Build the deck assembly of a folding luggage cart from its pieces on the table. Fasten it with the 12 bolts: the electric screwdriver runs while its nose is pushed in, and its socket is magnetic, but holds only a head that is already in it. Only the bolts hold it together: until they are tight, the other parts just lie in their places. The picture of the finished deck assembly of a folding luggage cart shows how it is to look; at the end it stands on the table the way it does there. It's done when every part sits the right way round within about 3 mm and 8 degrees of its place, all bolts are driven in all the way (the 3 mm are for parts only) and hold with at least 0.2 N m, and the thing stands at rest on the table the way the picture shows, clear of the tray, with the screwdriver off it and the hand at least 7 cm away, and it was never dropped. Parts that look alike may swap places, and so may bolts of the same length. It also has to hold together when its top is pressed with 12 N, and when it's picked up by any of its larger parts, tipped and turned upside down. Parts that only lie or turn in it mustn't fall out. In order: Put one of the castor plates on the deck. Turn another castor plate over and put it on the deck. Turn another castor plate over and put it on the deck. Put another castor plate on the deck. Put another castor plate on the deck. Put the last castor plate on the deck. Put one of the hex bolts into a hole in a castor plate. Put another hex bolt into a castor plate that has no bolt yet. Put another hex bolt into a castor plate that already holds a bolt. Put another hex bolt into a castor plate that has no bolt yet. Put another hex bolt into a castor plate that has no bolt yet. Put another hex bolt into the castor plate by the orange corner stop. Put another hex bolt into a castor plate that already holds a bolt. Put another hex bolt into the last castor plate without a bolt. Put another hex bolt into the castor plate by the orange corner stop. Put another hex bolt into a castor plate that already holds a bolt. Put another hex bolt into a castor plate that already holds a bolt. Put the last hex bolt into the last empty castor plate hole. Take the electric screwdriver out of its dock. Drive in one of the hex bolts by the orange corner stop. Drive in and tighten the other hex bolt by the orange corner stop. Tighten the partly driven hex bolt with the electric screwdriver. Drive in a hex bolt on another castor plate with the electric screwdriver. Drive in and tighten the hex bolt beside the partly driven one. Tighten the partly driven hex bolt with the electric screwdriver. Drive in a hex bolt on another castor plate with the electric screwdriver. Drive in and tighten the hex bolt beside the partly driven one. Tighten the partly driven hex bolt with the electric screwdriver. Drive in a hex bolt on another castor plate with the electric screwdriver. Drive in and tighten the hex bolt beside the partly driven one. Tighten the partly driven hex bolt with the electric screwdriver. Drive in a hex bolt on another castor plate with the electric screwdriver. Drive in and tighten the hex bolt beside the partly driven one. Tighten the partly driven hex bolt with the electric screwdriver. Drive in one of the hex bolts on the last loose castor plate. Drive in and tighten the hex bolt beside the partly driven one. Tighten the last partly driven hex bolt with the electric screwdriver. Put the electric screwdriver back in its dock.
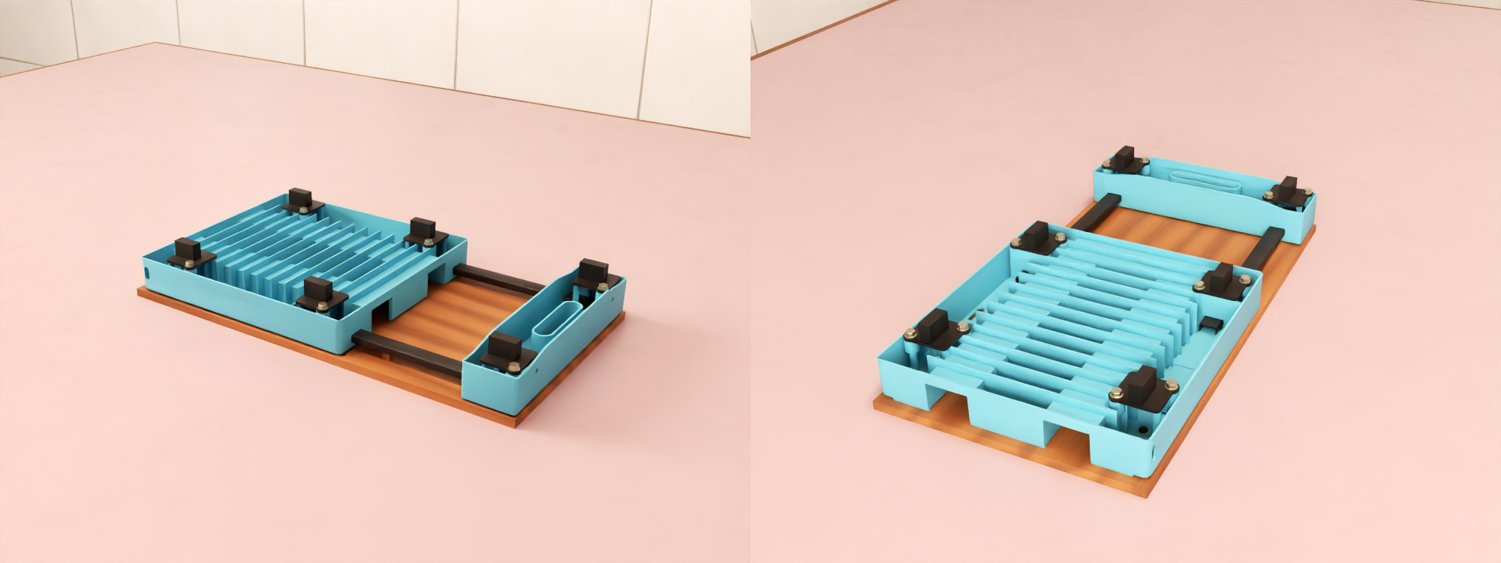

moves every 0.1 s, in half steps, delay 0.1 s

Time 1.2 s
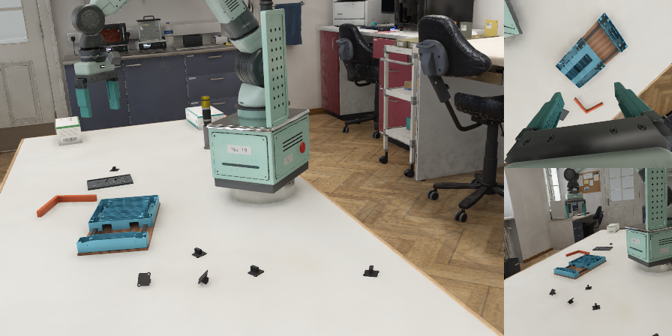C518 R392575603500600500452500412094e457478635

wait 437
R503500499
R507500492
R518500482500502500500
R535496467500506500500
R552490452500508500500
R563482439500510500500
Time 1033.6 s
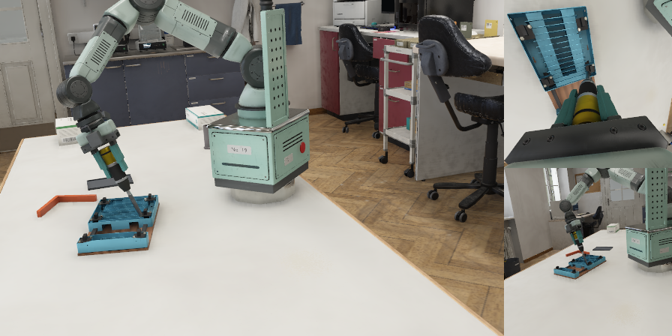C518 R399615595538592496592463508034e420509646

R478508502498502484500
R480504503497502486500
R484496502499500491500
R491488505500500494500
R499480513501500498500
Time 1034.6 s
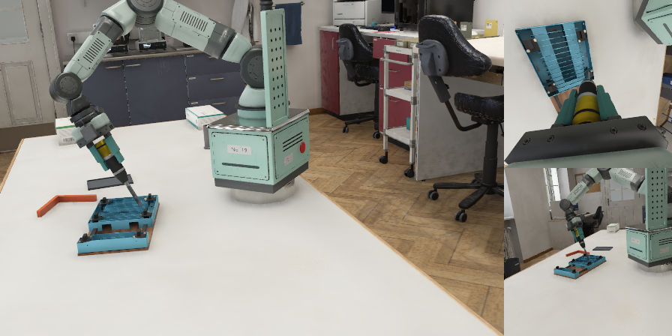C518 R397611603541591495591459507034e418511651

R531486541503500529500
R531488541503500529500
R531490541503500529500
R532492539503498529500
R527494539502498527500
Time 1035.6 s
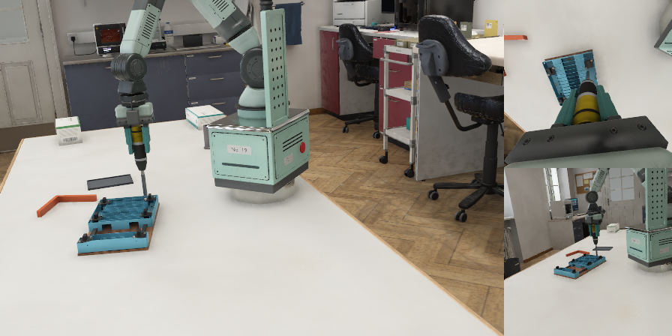C518 R410608621501600498600499507034e444483654

R500498500500500500500
hold
hold
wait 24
R497500497503500499500
R497500490507500499500
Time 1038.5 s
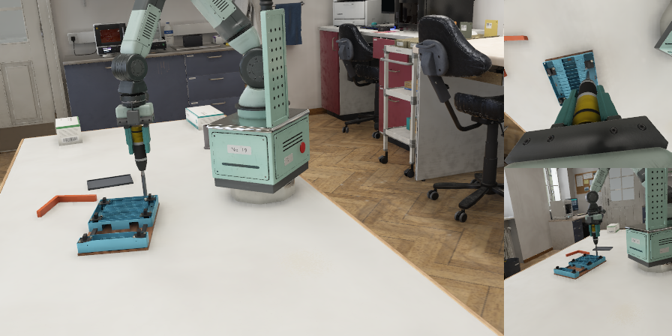C518 R410608621500600499600500507034e444483654

R496502483516500498500
R494504478522500498500
R492506473527500498500
R493508475527500498500
R495508481522500498500
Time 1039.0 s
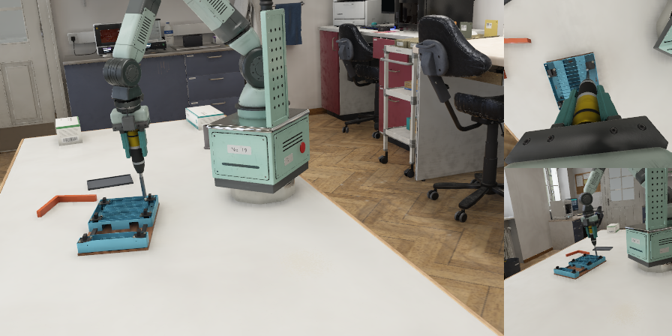C518 R408610617502599514600497507034e441486644

R497510490516500498500
R500506496509500499500
R500502500
hold
hold
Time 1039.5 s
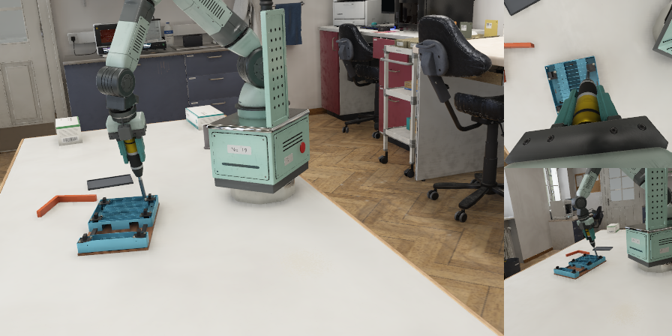C518 R408612614504596527600495506034e438490636

hold
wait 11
R500500500
R502502501
hold
R499502502
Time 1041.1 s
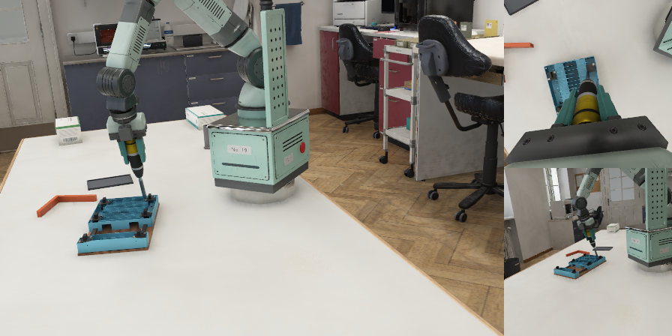C518 R408612614504596526600495506034e438491636

hold
R500500500
R500500500
hold
R500500500
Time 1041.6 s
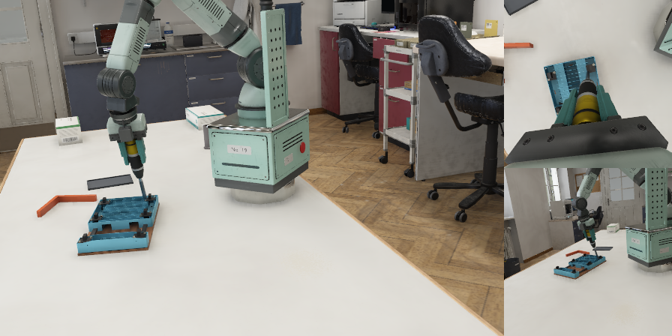C518 R408613614504596526600495506034e438491636

hold
hold
hold
hold
hold
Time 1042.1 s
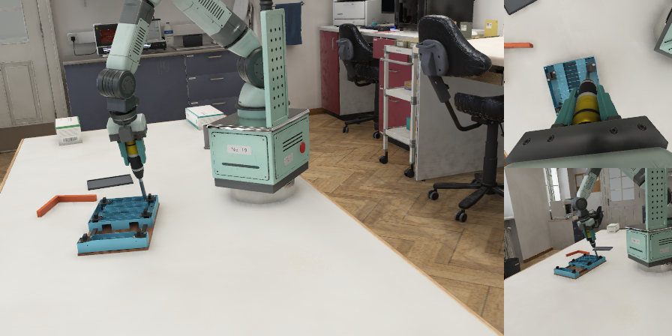C518 R408613614504596526600495506034e437491636

hold
hold
hold
hold
R501498503
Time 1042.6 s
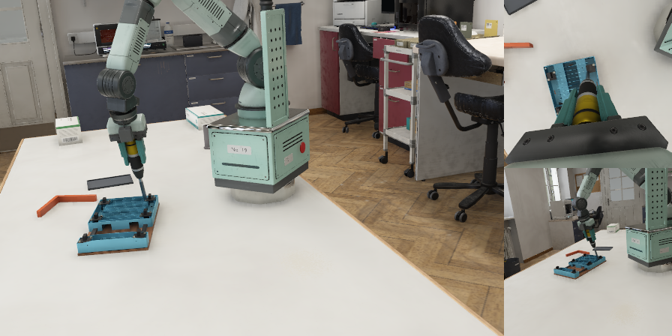C518 R408613614504596526600495506034e437491636

R501498507496500500500
R501496513491500501500
R503496520487500501500
R503496525482500501500
R504496527480500503500
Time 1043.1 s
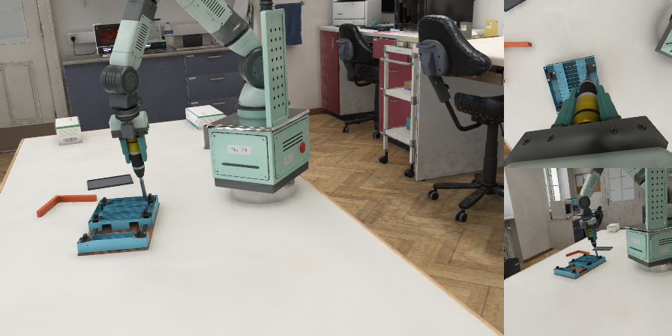C518 R408612617503598518600496507034e439489640

R502498527481500503500
R503500525482500501500
R503502520485500500500
R502502512490500503500
R502504505496500500500
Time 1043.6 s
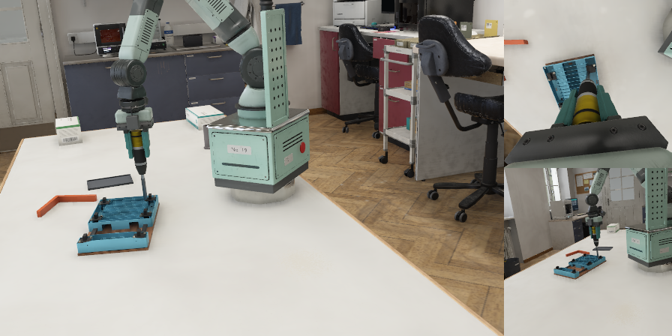C518 R409612623500600500600500507034e441485653

R499506502
R500508500
hold
hold
hold
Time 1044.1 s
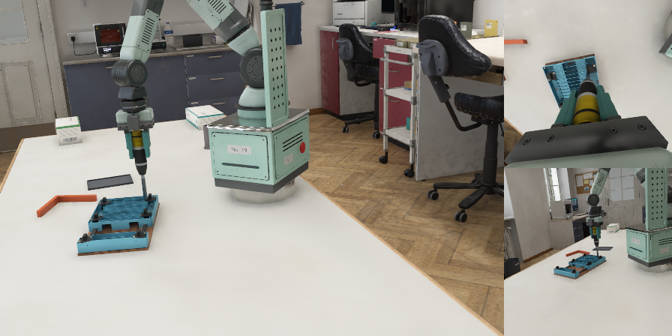C518 R409612624500600499600500507034e441485654

hold
R500506500
hold
hold
hold
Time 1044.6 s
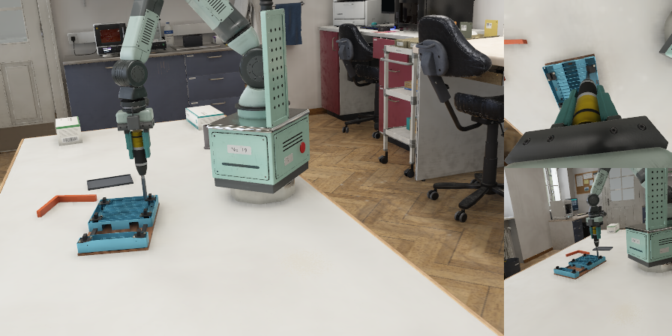C518 R409612624500600499600500507034e441485654

hold
hold
hold
hold
hold
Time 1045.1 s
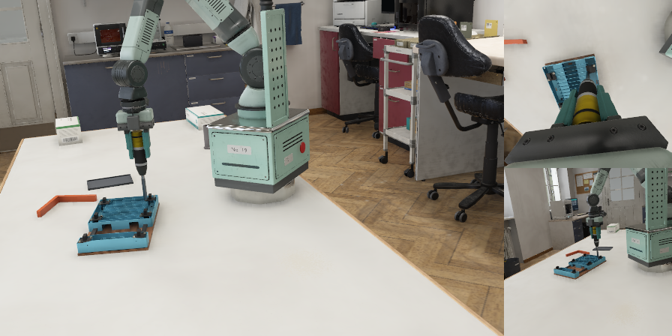C518 R409613624500600499600500507034e441485655

hold
hold
hold
hold
hold
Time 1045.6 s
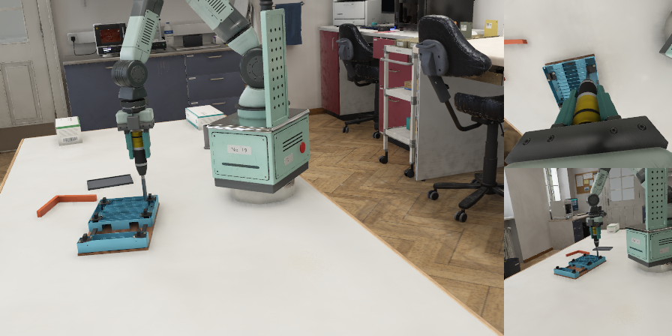C518 R409613624500600499600500507034e441485654

hold
hold
R500500500
R500498500
hold
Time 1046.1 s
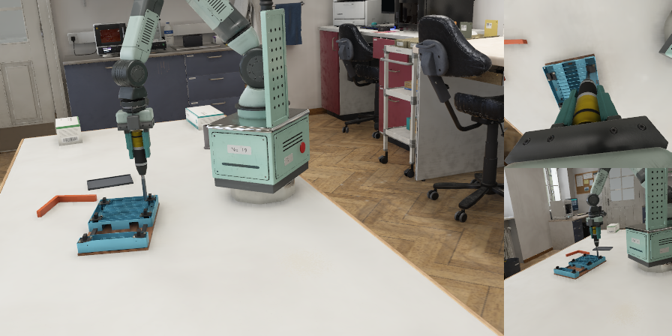C518 R409612624500600499600500507034e441485655

hold
hold
hold
Re495502507
hold
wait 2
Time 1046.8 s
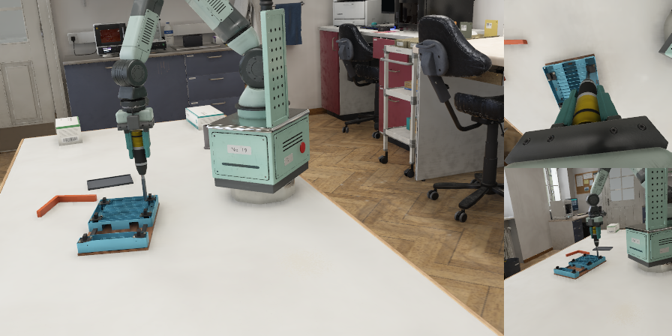C518 R409612624500600499600500507034e441485656

hold
hold
hold
hold
hold
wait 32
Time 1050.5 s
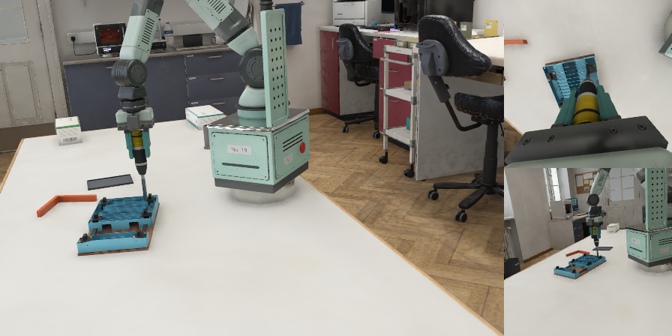C518 R409612624500600499600500507034e441485656

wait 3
R500500500
R496500499501500498500
R492500499500500494500
R485502500500500489500
R479502498500500485500
R477502497501500481500
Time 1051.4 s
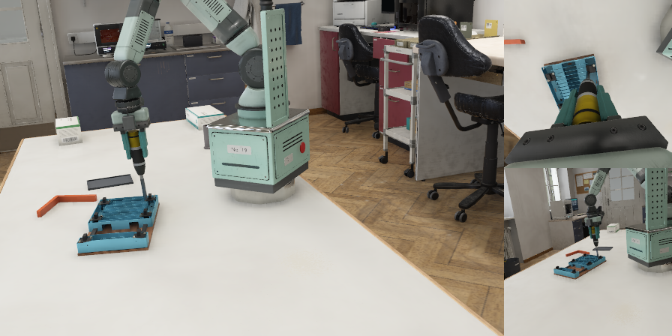C518 R407612624507600499600493507034e438487657

R476504497503500482500
R475504498500500483500
R477506499500500483500
R477506499500502483500
R477506497502500484500
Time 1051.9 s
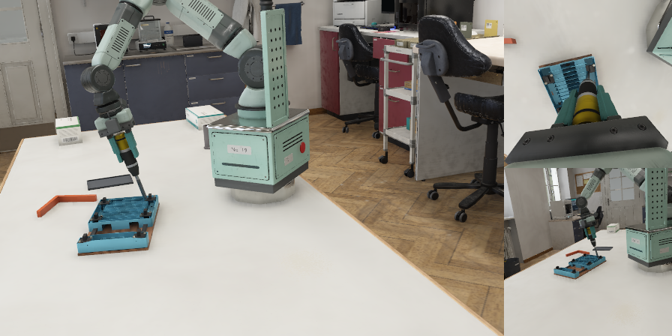C518 R401613623526597501596474507034e428497661

R477508497500500483500
R477508497501500481500
R477510499500500483500
R479508498500500483500
R479506498502500486500
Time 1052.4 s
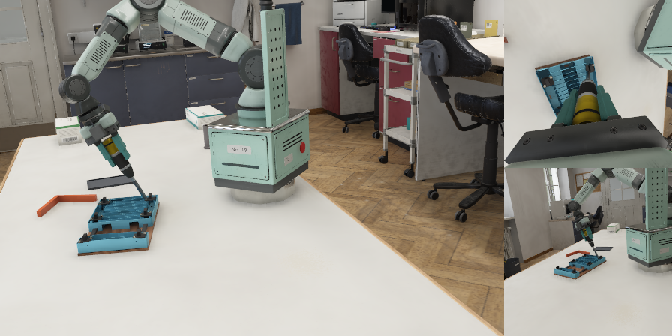C518 R395615623543590502590456506034e419509661

R484500498501500487500
R492488499
R502480501501500498500
R516476504501500507500
R527476507499500513500
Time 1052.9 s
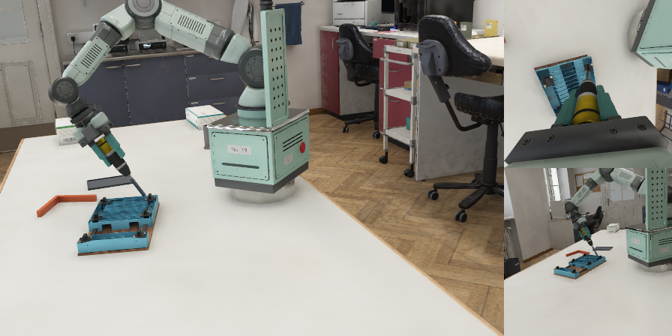C518 R393613622549587503587451506034e416514660

R536478506497500523500
R541482506498500527500
R545484507499500530500
R545486507498500532500
R546490508496500531500
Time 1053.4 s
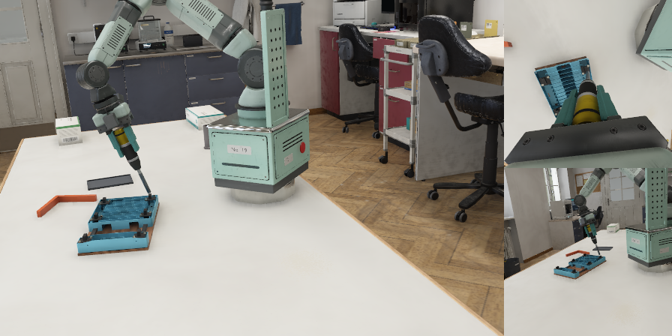C518 R404609624528596502596472507034e428497662

R544492509497500529500
R542494508498500527500
R536496506498500525500
R524500503498500516500
R513500501499500508500
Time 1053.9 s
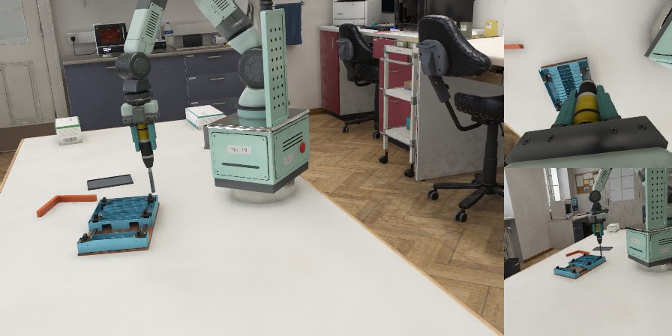C518 R414608626502600499600498507034e445482659

R504500501
hold
hold
hold
hold
